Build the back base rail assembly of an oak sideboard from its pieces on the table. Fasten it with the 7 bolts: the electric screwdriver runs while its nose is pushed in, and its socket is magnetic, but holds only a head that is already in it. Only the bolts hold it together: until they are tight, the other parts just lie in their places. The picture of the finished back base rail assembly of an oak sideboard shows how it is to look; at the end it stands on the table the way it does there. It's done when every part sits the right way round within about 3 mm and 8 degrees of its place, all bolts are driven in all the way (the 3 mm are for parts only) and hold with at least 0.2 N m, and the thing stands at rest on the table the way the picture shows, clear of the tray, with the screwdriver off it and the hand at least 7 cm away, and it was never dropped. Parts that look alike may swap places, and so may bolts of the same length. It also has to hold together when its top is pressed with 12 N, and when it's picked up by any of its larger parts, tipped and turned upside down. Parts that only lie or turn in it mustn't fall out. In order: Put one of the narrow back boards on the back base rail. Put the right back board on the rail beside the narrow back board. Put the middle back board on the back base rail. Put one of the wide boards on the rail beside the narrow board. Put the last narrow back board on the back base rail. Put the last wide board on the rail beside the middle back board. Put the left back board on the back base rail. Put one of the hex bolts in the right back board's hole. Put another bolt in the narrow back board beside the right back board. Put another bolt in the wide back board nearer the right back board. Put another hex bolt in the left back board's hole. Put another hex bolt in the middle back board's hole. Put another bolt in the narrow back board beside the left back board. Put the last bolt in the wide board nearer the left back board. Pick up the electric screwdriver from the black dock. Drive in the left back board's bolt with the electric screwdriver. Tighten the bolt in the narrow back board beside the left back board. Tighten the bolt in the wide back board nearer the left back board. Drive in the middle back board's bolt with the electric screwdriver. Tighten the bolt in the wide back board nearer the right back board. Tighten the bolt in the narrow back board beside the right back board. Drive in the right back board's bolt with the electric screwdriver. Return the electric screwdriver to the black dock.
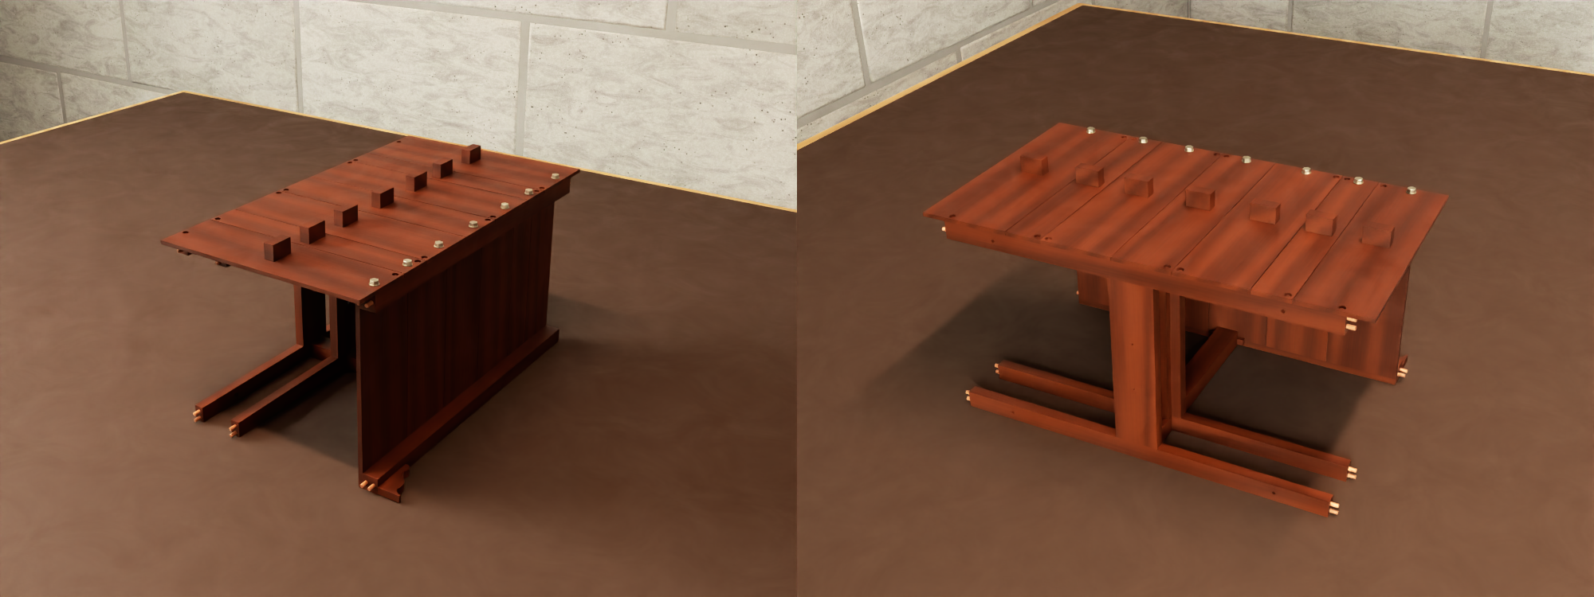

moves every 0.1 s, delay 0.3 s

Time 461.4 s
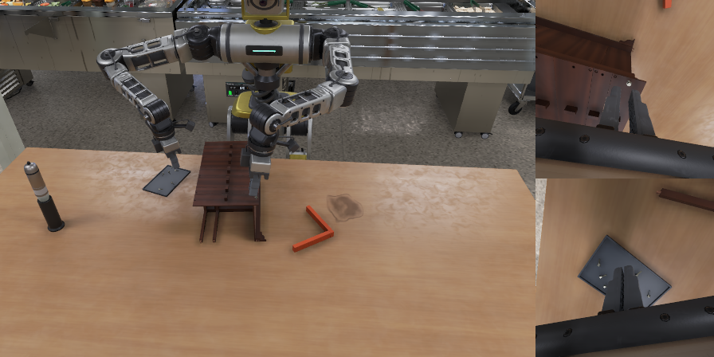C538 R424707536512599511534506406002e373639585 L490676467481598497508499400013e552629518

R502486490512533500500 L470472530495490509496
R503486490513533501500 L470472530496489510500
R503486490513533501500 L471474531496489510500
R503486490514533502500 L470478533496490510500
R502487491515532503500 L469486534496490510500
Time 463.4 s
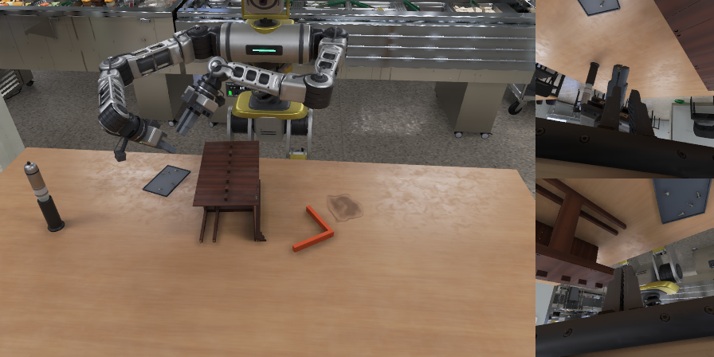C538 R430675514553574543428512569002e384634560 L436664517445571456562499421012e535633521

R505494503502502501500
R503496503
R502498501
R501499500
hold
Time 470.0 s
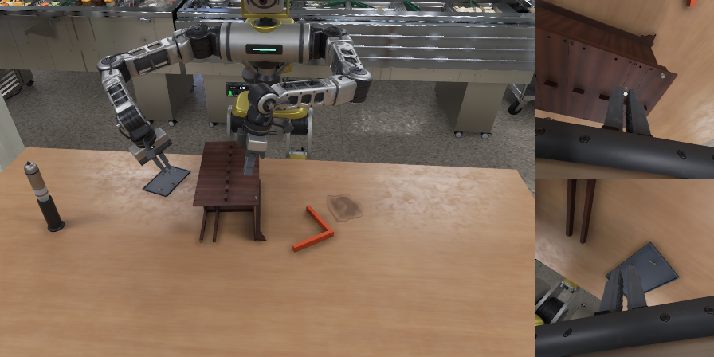C538 R420699519522596519430529435007e377639574 L489673477480598497509499400006e560628518

R494517504490467504500 L500508499
R493516504491468505500
R493515505492470505500e497498507
R495515504494475504500 Le501496500
R496514503496482503500
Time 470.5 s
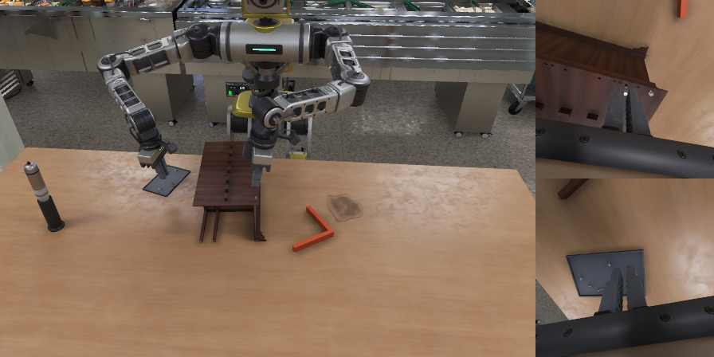C538 R416708522508599508482509402007e375640578 L492679475483599499505500400006e559631518

R498513502498489502500 L500500500
R499512501499495501500
R499508500
R500505500
R500502500
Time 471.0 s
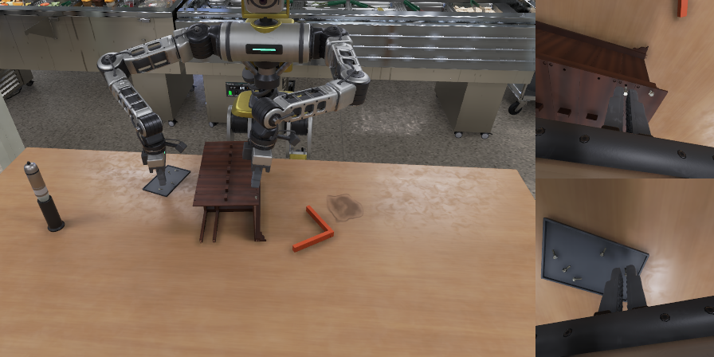C538 R414716523500600501518501402007e375640580 L492679475483599499505500400006e559630518

hold
hold
R500500500
hold
hold
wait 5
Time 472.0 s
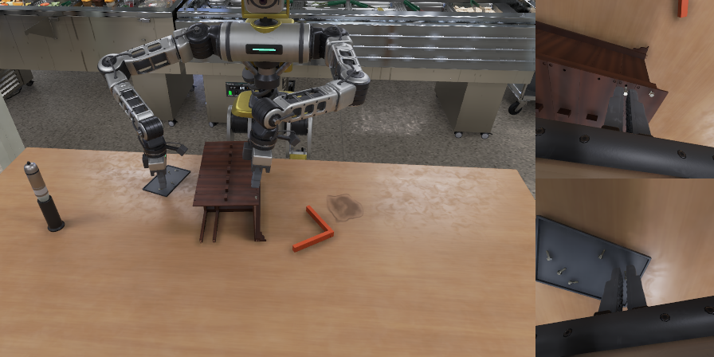C538 R414718523500600501518501402007e375641580 L492679475483599499505500400006e559630518

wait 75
R500501500 L500501500
R500502500 L500503500500500502500
R500505500 L500505500
R500507500 L499504499499500502500
R499508501 L498503499
R500507501 L500502500500500500500
R500505500
L501500500
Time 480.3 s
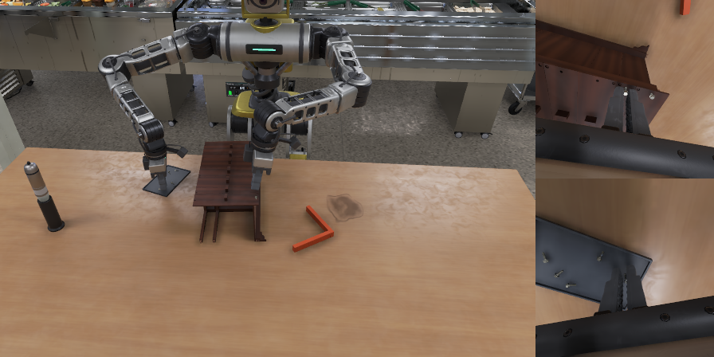C538 R414720523500600501518501402007e375642579 L491681475480598498505499400006e560631518

R500502500500500501493 L500500500
hold
R500502500500500500500 L499500501
L499501500
hold
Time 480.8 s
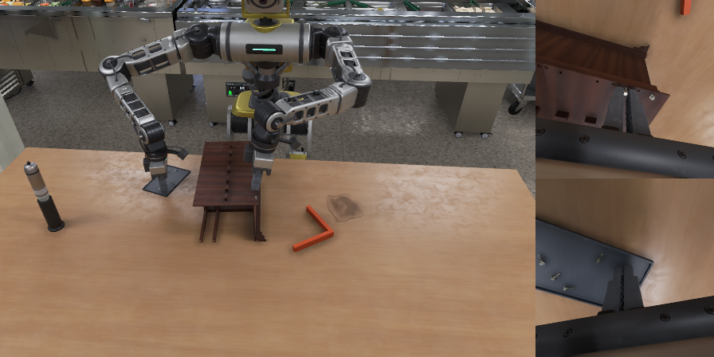C538 R414721523499600500518500402002e376642579 L492681475480598499505500400006e560631518

L500502500
L500503500
hold
hold
hold
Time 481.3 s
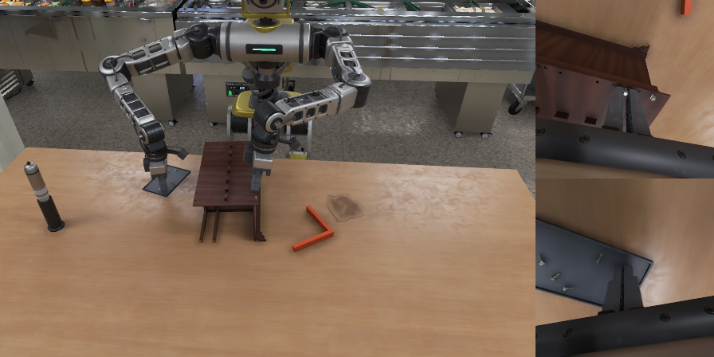C538 R414721523500600500518500402002e376642579 L491682475480598498505500400006e560632518

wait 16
R500499501 L500500500500500500514
R500494501 L500500500500500500507
R500488500500501500500 L500498500
R501485499501504499500 L500493500
R502484498502510498500 L498488501
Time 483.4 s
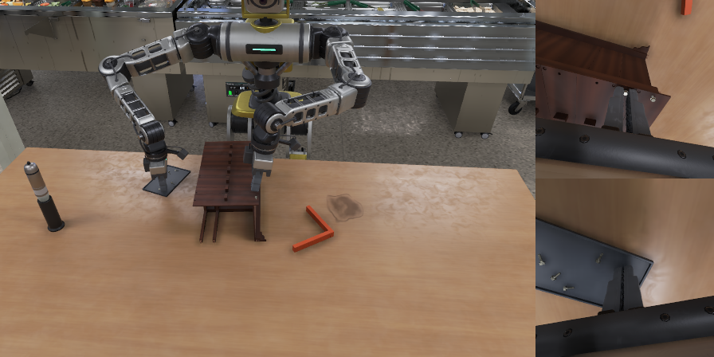C538 R414721524500600500518500402002e375642580 L491682475481598499505500400020e560632518

R503484497504516497500 L494486504499498501500
R504484497506523496500 L489484508498496503500
R506483496507529495500 L483483514497494505503
R507483495508532495500 L477482520496491507500
R508483495510532495500 L471480526495489509496
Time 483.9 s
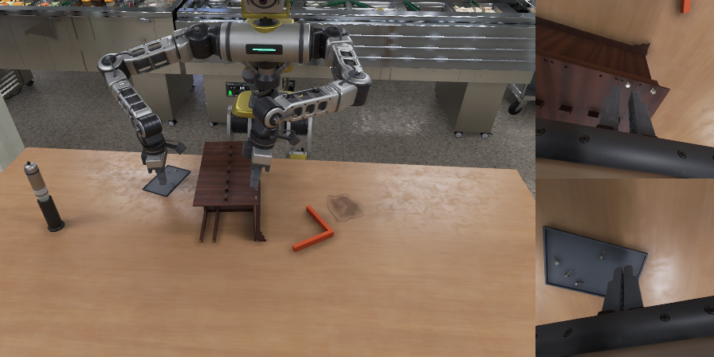C538 R415713523503600504499504400002e375640579 L490677476479598497508499400013e560629518

R508482495511532496500 L467479529495488510500e501492500
R507482495512533497500 L465480531495488511500
R508481495513533498500 L463483532495488511506
R508482495514532499500 L462487532496488512500
R508482495514531499500e503495490 L461490533496488512500
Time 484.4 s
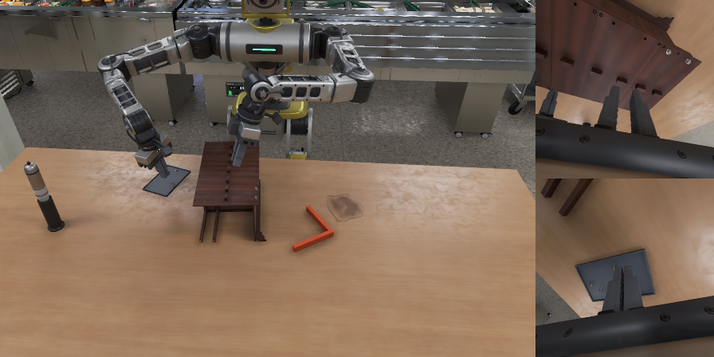C538 R419703520518597516444523420002e377639575 L475666489467593483527492404016e561626518

R507482495515531500500 L462493533497488512500
R506481495517531501500 L462496532497489513500e473500501
R507482495518530501500 L463498531497489513500
R507483495518530502500 L466500527497490511500
R507482495519529503500 L472503520498493509500
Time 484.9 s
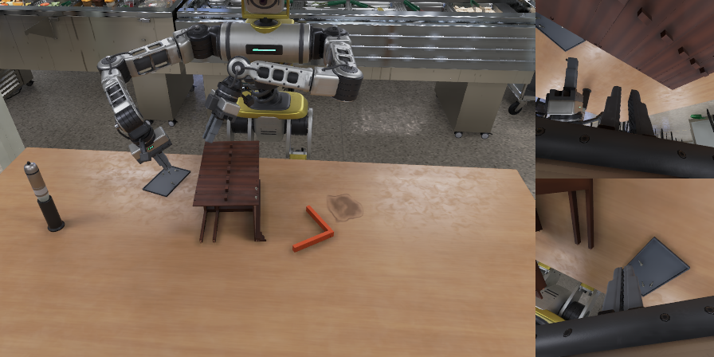C538 R423693517532591527411538475002e379638569 L454660507453582467549493413012e549626518

R507481495520528503500 L478505511499495507500
R508481495521528504500 L485507503
R507482495521527505500 L490508499500499501500
R507482495521525505500 L495506497
R507482496520522504500 L497503497
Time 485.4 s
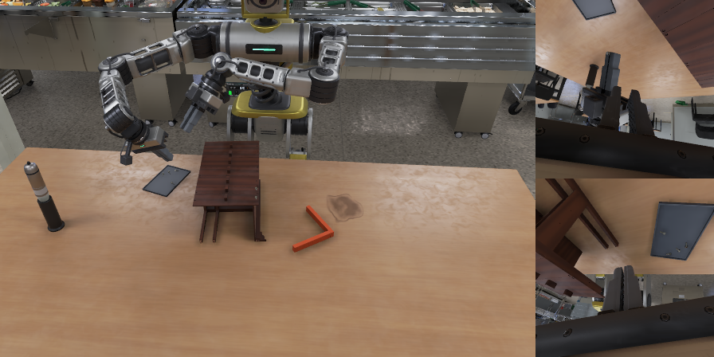C538 R427682515545581537413531539002e382636563 L438661517445571456562499421012e536630520

R508484499516517504500 L499501498
R508487501511511503500
R507489503506506501500
R505492503e498494501
R503495502501501500500
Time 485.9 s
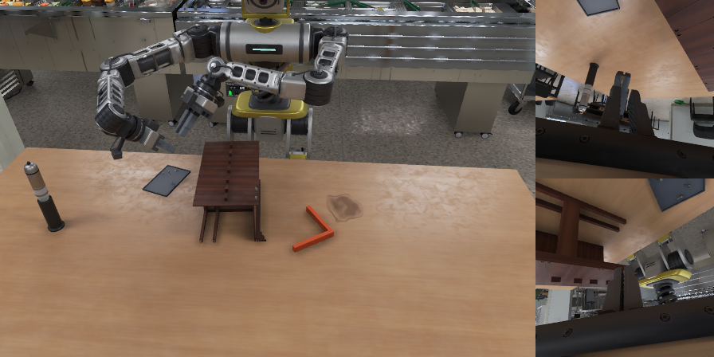C538 R431673513554572544435503576002e385635559 L436664516445571456562499422012e535631521

R502497502 L500500500
hold
hold
hold
hold
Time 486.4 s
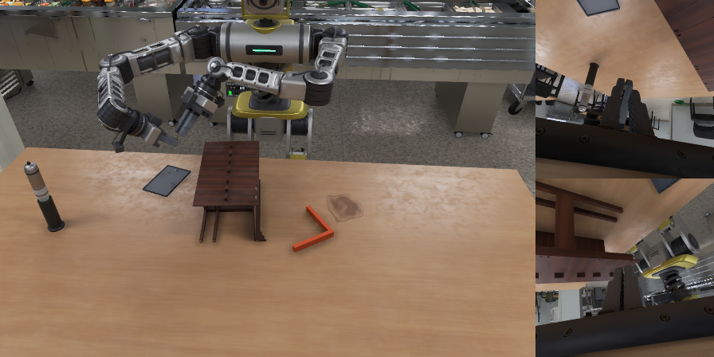C538 R433670514556570544438499578002e384633560 L436664516445571456562499422012e535631521

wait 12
L498503498
L496505497
L495505497
L497503498
L498503499
L498503499
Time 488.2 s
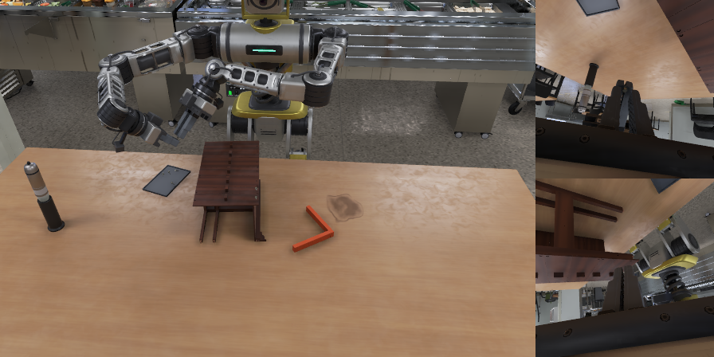C538 R433670514556570544438500578002e384633560 L434665515445571456562500422012e534632521

hold
hold
L500500500500500500488
hold
hold
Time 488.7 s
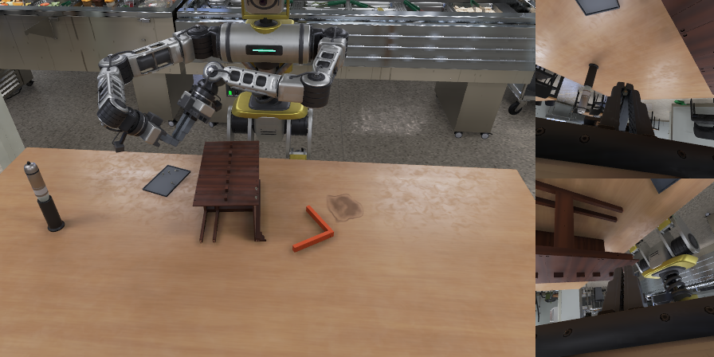C538 R433670514556570544438500578002e384633560 L434666515445571456562499422012e534632521

hold
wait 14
R500500500500500500515
R500500500500500500507
hold
hold
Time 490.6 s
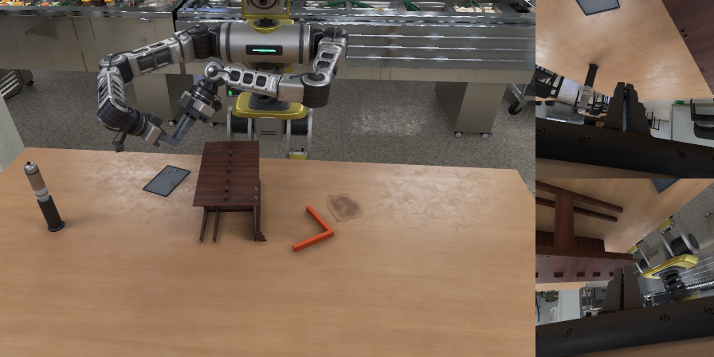C538 R433670514556570544438500578017e384633560 L434666515445571456562499422006e534632521

R498502499 L501499501
R496505497 L503497503
R494509496499499500500 L505495503500501500500e505494498
R493511499496497500500 L508496501501502498500
R492515504492493501500 L514497496501503496500
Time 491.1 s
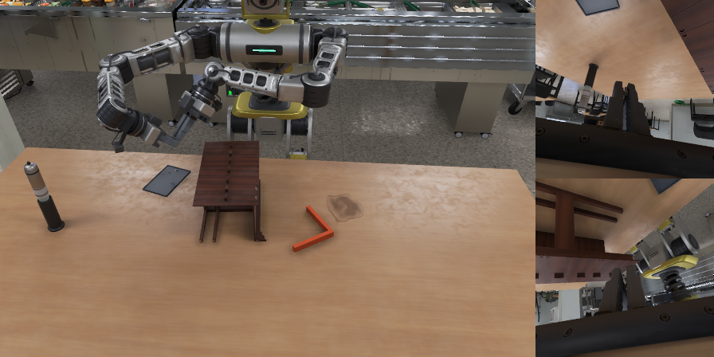C538 R432671514556570544438500579007e384633559 L434666515445571456562499422006e534632521

R492519508487488501500 L521499491502505494500
R492523513483483501500 L527502486502507491500
R491526519480479501500 L534504481503509488500
R490528522478476502500 L538506479504511487500
R490529522478474503500 L540507476504512487500
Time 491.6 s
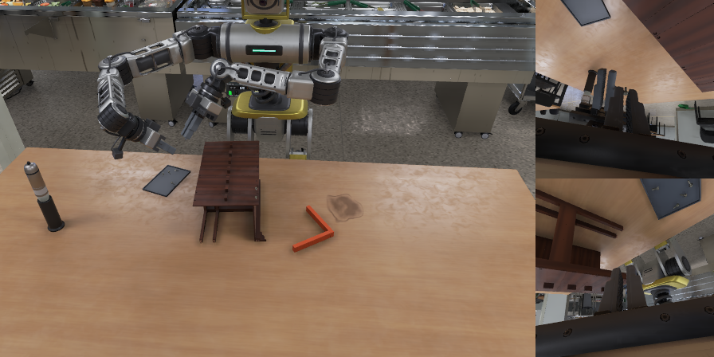C538 R428680516548579540425513565007e381635564 L444665512449577462556496417006e542629519

R490528522479473504500 L540508475504512487500
R490528522480472505500 L540507476504512487500e522494500
R490527523482471506500e491496526 L541507477505512487500
R491526523484471507500 L541506476505513488500
R491525522485471508500 L539506476506513489500
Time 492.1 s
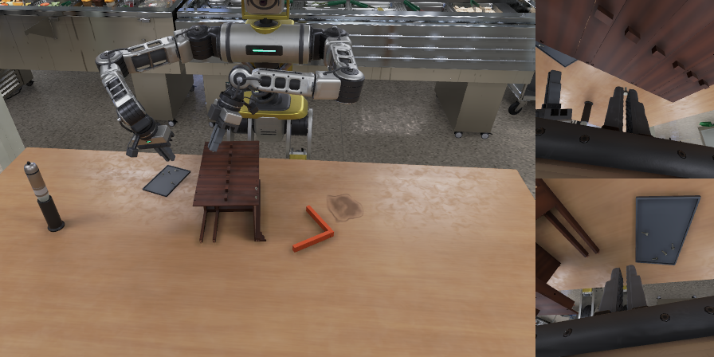C538 R422696529527594523404524513007e374637580 L465669499462590478534492406006e557627518

R491526522487472509500 L537507478506512489500
R491524519490476508500 L532508481505511491500
R493523514493481507500 L526511485503508493500
R495519509495487505500 L517514489502505495500
R497515505497493502500 L509515494501503498500
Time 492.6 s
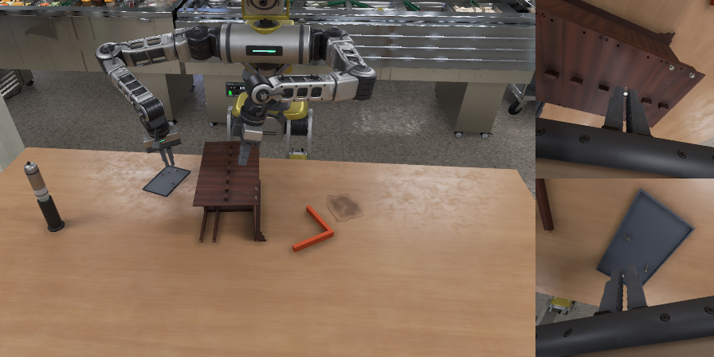C538 R417710540505600505410507458007e371635592 L486672487478597496511498401006e564626519

R499511502 L503513497
R500507500 L501509499
R500503499500500500500 L500505500
R500501500 L500502500
hold
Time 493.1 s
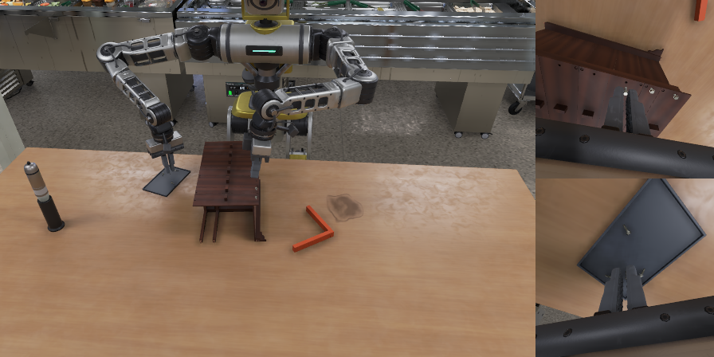C538 R416717543500600500416500446007e371636593 L491679484482598499505500400006e564630519

hold
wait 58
R499502501 L500502500
R499503501500501501500 L501504500500500501500
R499505501 L501505501500500502500
R499508501500501500500 L501504501
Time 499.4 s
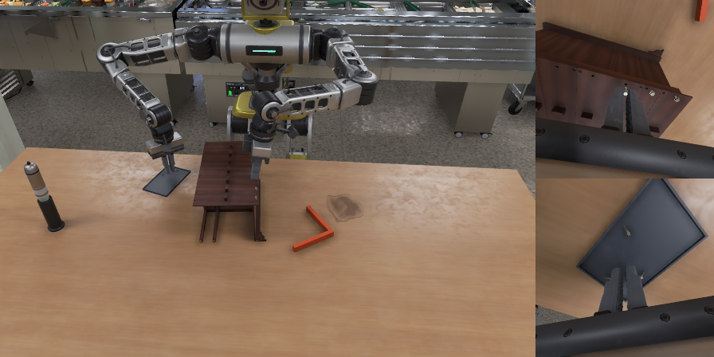C538 R416718543500600500416500446007e371636593 L491680484482598499506500400006e565630519

R499508501
R499506500 L499501500
R500504500
R500502500500500500493
L500500499
